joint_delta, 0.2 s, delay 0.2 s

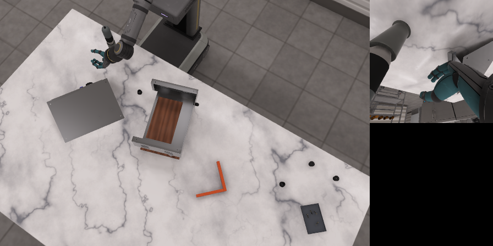R joints -38 56 -31 68 -27 60 -45, 589 11 885, 7 -99 -15, 42 17 -89, 36, tips 12 15 104, 17 64 106, 4 64 105. Torso joints 479. Base. Camera 967 749 2072, -27 -17 -95, -54 84 0

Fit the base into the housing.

R450435540620394395296499t500500500i500499500m500500500
